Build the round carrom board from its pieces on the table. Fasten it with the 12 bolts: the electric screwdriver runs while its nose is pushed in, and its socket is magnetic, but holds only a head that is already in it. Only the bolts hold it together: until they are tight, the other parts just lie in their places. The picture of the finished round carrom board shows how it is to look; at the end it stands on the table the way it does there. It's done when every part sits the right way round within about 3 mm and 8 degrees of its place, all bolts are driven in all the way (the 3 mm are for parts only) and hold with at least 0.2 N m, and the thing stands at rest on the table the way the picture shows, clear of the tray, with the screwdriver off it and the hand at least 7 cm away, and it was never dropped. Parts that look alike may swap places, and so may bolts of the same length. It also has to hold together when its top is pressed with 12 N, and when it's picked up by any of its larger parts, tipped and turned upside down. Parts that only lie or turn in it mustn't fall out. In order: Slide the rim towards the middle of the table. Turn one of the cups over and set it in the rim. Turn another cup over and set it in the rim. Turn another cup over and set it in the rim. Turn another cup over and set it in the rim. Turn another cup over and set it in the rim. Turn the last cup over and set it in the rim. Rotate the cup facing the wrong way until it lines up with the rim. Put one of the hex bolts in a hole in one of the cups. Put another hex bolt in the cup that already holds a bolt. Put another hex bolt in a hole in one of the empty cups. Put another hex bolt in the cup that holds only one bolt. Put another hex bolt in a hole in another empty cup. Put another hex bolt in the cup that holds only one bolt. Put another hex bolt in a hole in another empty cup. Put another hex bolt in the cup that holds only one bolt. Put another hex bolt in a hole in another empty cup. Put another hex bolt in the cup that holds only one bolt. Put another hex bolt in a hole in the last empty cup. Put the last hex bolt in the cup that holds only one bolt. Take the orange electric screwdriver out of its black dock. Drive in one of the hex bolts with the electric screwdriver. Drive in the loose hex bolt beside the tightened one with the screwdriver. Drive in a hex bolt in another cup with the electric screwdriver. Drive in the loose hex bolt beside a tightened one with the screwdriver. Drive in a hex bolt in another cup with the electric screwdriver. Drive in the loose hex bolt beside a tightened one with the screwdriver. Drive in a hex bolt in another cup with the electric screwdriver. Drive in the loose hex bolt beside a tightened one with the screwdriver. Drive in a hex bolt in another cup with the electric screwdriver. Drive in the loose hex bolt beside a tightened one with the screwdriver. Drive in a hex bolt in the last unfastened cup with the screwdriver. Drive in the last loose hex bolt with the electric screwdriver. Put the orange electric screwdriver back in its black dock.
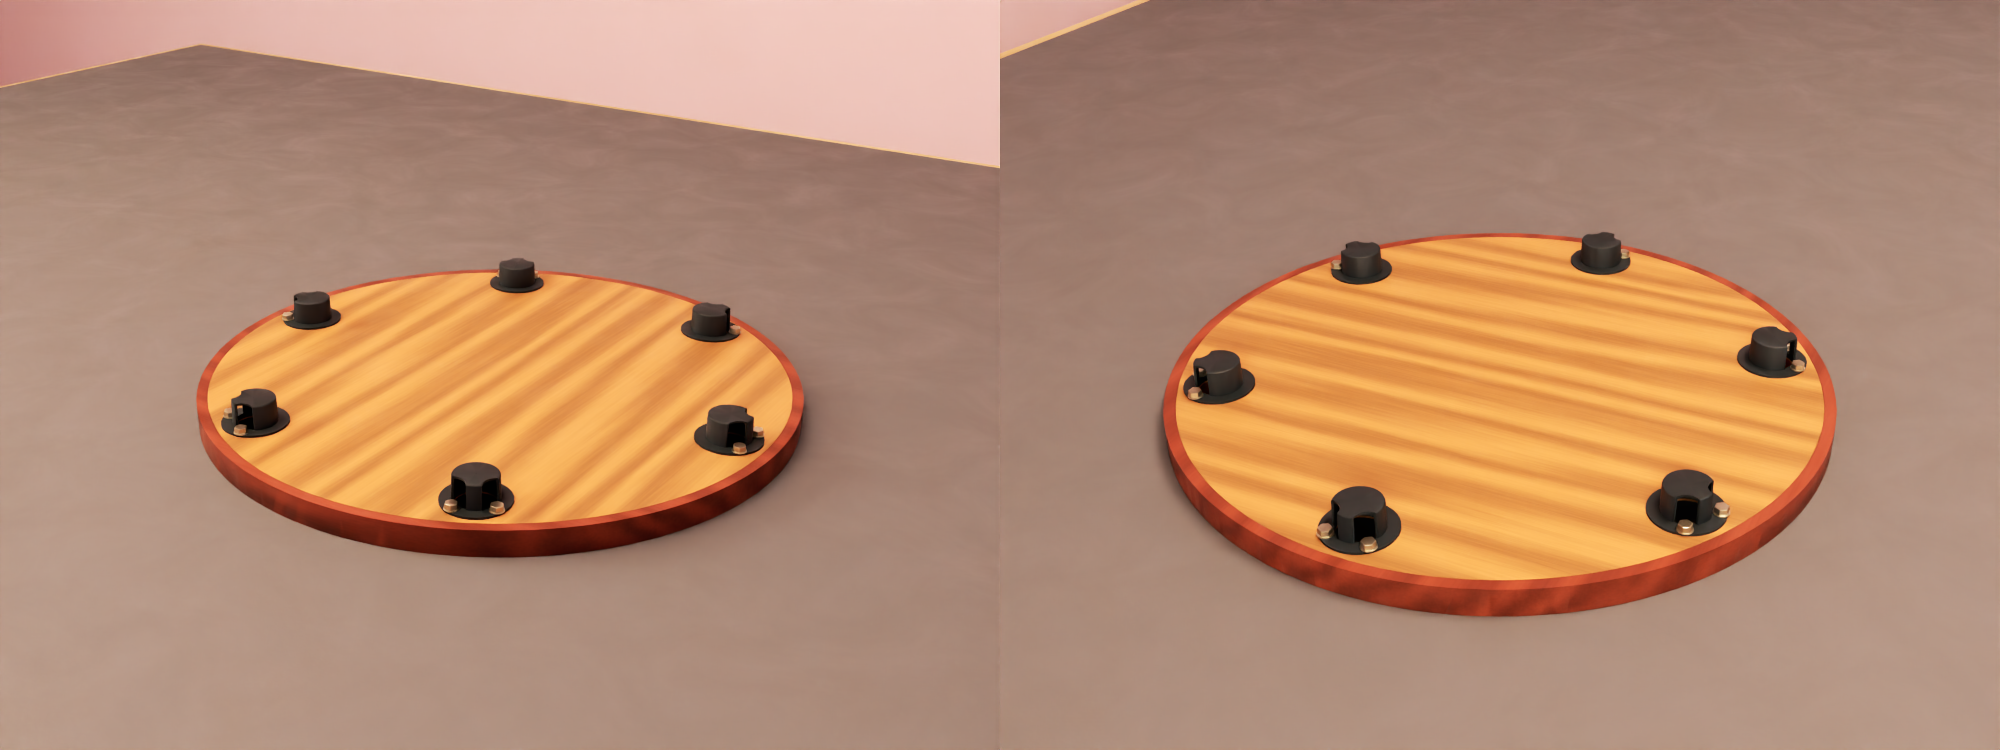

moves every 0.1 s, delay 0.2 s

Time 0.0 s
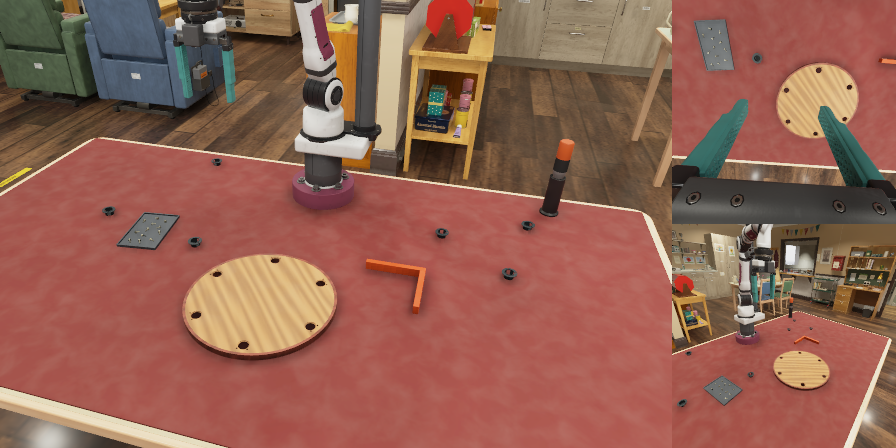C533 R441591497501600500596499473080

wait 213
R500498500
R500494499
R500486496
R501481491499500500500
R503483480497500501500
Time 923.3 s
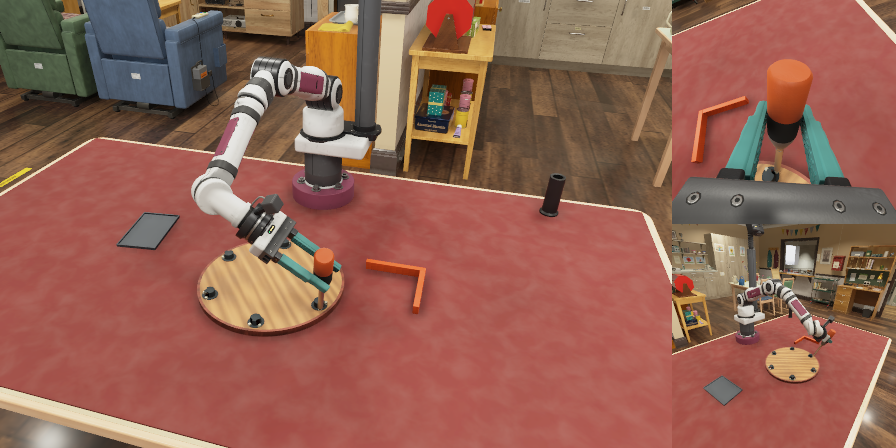C533 R501648431581555477455532417034

R505490519487500498500
R505492524484500498500
R505494526483499498500
R505495524485499498500
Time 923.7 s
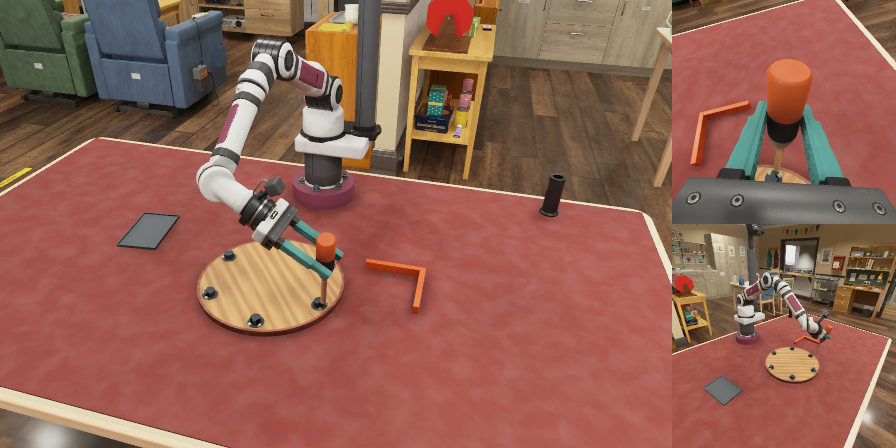C533 R502644435581550470455522414034

R504497520487499498500
R503501513491499498500
R501506507495498499500
R500506503
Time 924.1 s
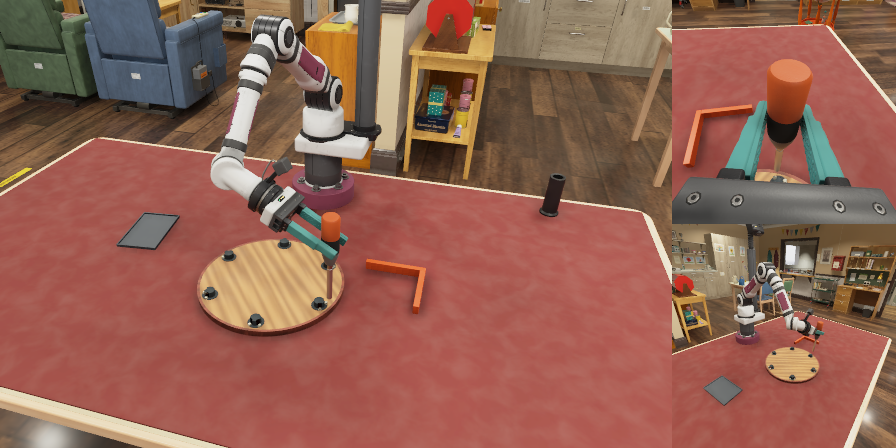C533 R505642444582540460454503411034

hold
hold
hold
hold
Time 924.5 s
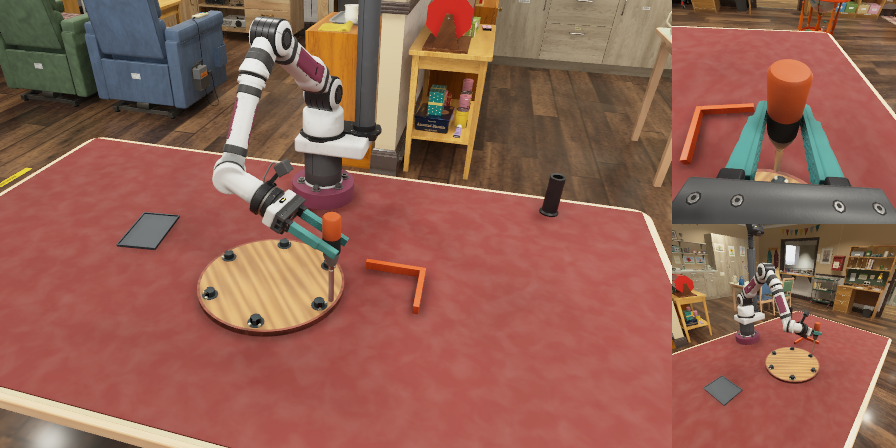C533 R505644446583538459456500410034

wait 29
R499499501
R497500502
R496501503
R495501504
R497501503
R498502502
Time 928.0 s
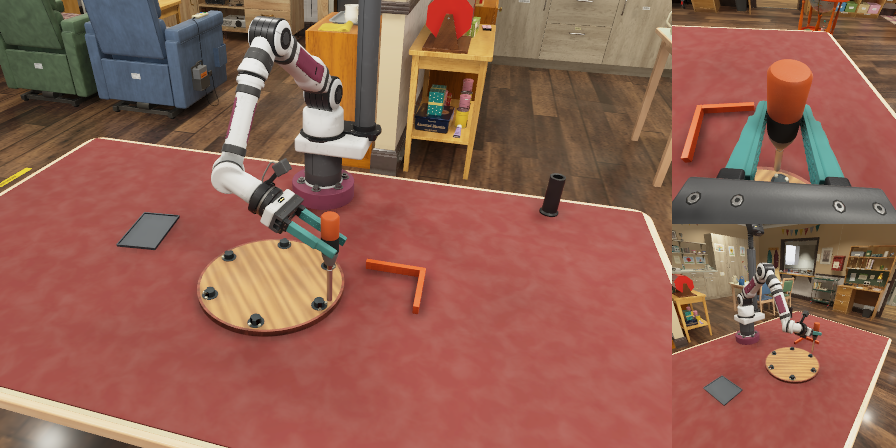C533 R504644447583538459456500410034

hold
R499502500
hold
R499502500
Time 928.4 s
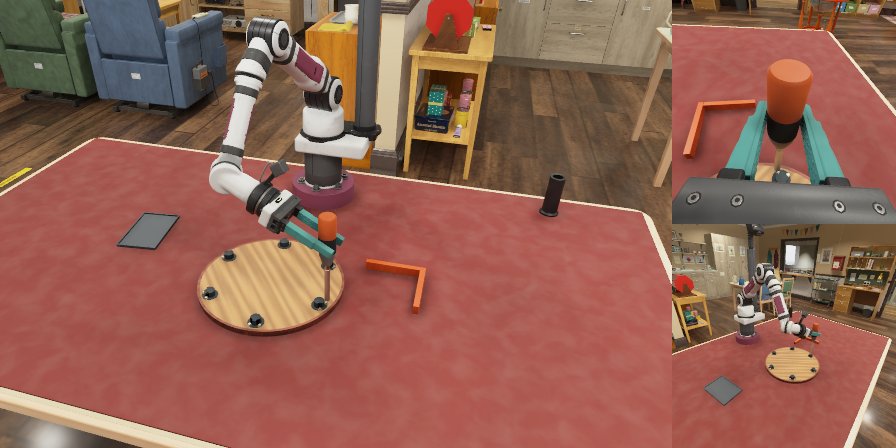C533 R503645448583538459456500410034

R499502500
hold
R499501499
R499501499
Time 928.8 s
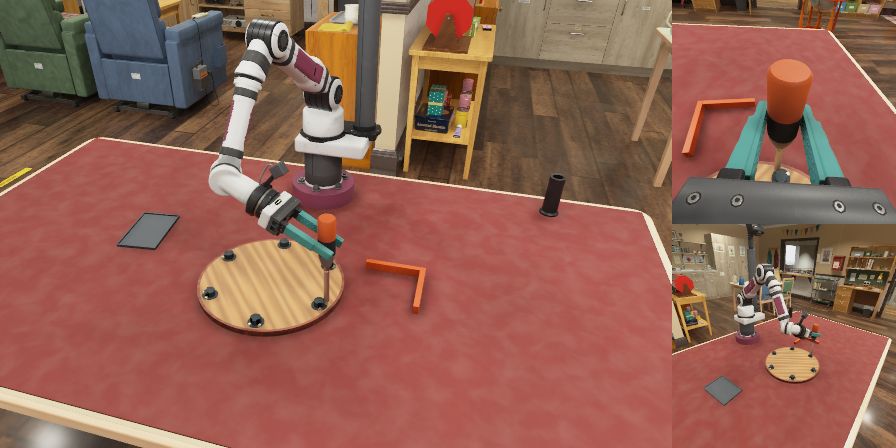C533 R503646448583538459456500410034

R500502500
hold
R500502501
hold
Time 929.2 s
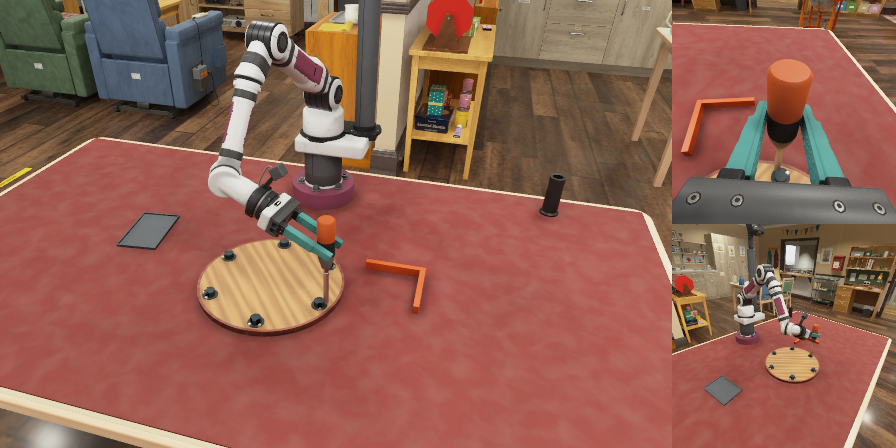C533 R503647448583538459456500410034

R500502500
R500503500
R500503500
R500503500
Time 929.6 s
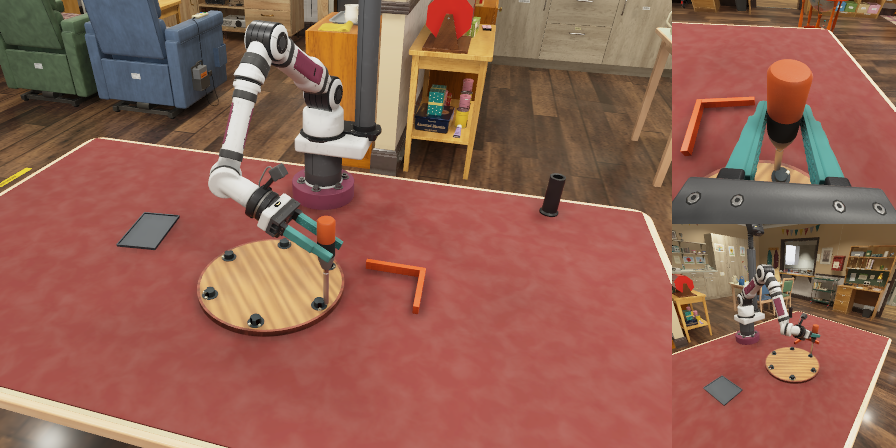C533 R502647448583538459456500410034

R501503500
R501503500
R501503500
hold
